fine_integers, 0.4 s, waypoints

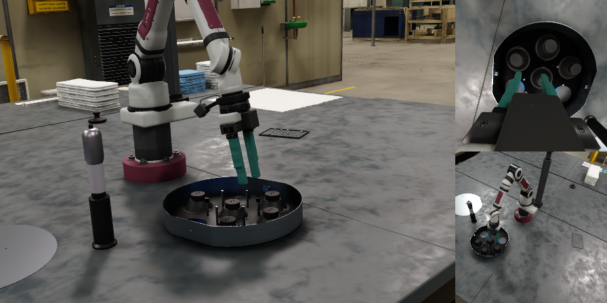R 406 -28 89, 20 4 -98, 27 -96 2, 42. Camera 1169 -741 435, -73 63 -27, 66 75 -5
40574,-2843,8949,-30841,-4338,-3211,4174

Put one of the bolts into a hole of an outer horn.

34526,8507,8636,-29938,-7767,-2894,4474
